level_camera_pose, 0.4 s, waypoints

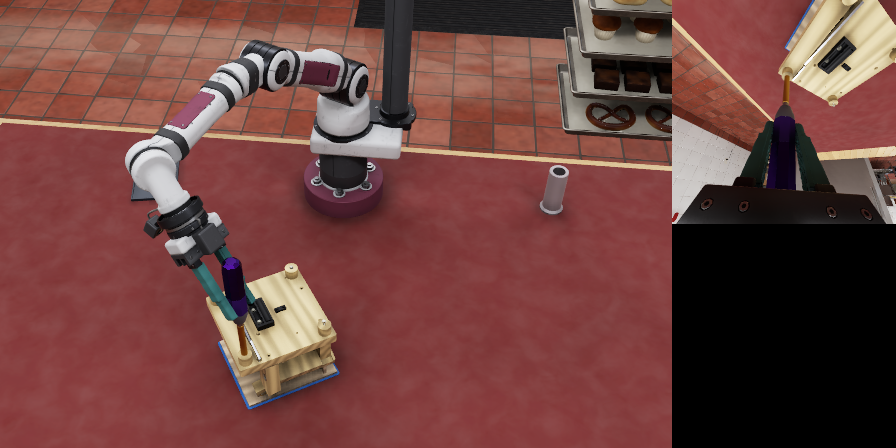R -157 961 812, 46 82 -35, 61 0 79, 29. Camera 1224, -1 70 71, 100 1 0
R461740453546582465561500579029

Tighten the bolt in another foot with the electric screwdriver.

R461741453546582466560500580000
